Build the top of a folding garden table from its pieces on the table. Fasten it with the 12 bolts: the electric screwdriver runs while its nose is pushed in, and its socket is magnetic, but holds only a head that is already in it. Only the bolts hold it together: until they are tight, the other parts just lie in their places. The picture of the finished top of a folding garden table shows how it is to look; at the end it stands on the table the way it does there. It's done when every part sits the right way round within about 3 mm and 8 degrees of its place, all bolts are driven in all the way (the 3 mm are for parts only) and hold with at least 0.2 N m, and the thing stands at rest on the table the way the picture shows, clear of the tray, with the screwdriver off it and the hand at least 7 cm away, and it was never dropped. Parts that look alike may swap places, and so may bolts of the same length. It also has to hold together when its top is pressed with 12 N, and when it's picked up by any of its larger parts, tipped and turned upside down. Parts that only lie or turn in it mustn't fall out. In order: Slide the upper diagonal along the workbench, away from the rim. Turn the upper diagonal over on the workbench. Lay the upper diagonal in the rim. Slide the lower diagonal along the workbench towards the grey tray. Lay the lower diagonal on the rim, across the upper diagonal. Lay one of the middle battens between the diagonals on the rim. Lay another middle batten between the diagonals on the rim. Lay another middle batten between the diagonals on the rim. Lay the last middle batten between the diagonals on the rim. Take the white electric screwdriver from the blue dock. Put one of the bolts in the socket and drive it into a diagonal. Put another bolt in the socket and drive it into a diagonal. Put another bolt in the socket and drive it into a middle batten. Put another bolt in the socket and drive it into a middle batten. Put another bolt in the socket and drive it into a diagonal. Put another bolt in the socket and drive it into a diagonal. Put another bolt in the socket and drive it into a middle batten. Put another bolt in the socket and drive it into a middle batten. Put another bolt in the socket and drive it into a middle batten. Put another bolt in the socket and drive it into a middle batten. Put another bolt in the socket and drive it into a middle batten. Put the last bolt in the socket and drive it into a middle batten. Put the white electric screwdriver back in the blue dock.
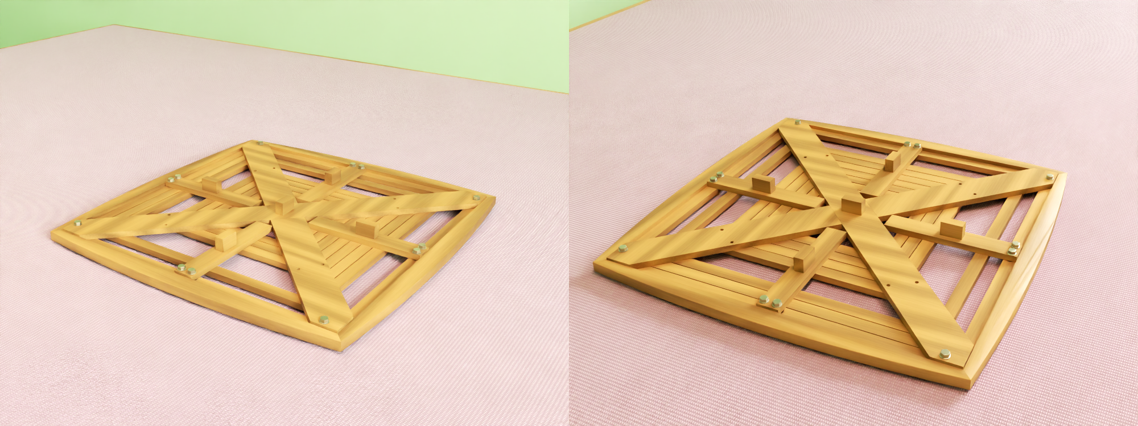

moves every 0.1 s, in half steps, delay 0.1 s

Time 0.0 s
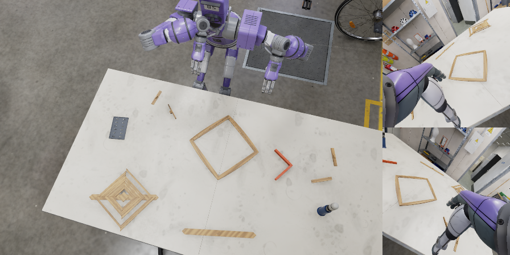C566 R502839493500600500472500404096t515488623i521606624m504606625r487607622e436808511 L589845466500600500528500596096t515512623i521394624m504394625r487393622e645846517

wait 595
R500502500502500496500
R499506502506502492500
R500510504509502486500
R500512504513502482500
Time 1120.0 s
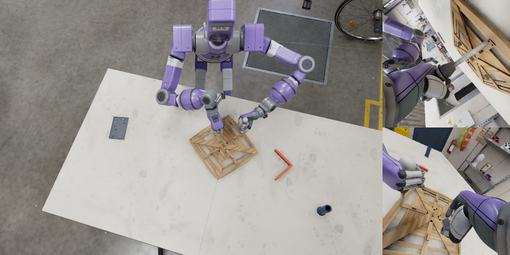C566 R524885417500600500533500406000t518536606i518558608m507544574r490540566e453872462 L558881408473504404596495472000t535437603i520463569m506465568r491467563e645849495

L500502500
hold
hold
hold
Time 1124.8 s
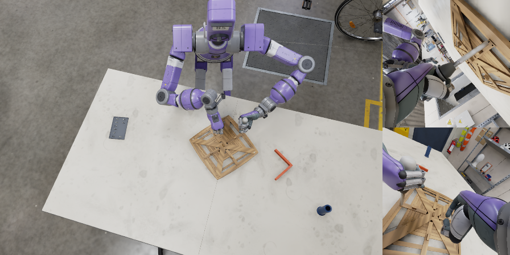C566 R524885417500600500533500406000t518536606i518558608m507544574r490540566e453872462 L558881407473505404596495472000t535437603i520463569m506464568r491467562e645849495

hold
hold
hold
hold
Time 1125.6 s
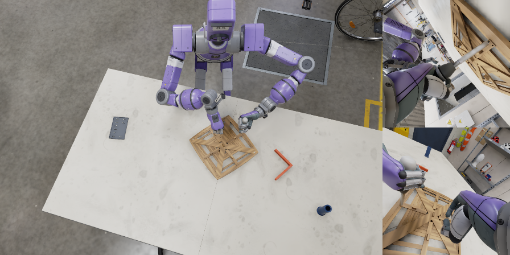C566 R524885417500600500533500406000t518536606i518558608m507544574r490540566e453872462 L558881407473505404596495472000t535437603i520463569m505465568r491467563e645849495

hold
hold
Lm500491492
hold
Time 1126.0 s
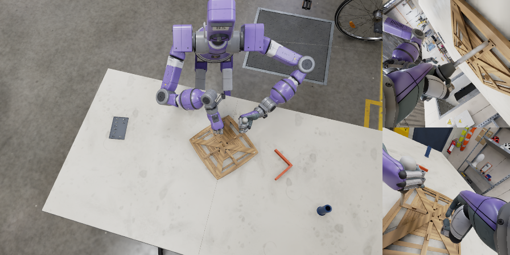C566 R524885417500600500533500406000t518536606i518558608m507544574r490540566e453872462 L558881407473505404596495472000t535437603i520463569m505465568r491467563e645849495

hold
hold
hold
Lm501491491
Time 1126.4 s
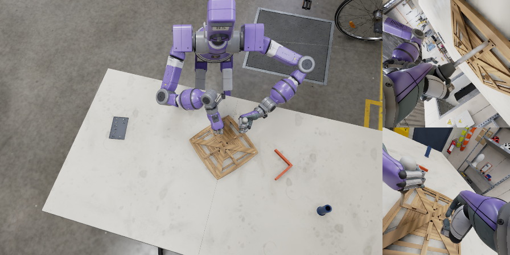C566 R524885417500600500533500406000t518536606i518558608m507544574r490540566e453872462 L558881407473505404596495472000t535437603i520463569m505464568r491467563e645849495

hold
L500504500
L500506500
hold
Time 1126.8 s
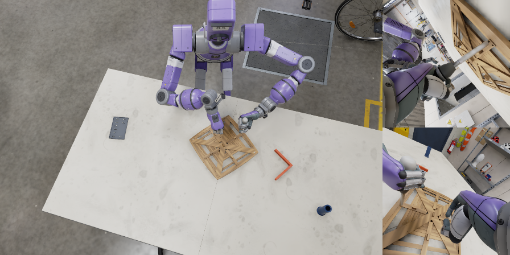C566 R524885417500600500533500406000t518536606i518558608m507544574r490540566e453872462 L558881407473505404596495472000t535437603i520463569m506465568r491467563e645849495

hold
L500506500r500491491
Lm500491492
hold
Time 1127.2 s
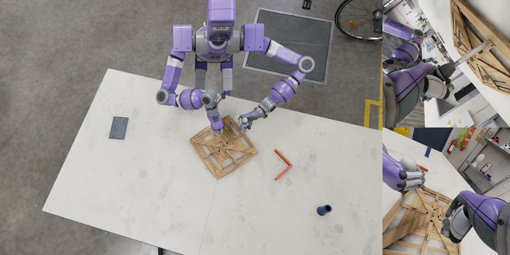C566 R524885417500600500533500406000t518536606i518558608m507544574r490540566e453872462 L558881407473505404596495472000t535437603i520463569m506465568r491467563e645850494

L502506501
hold
hold
L500506500i501490488
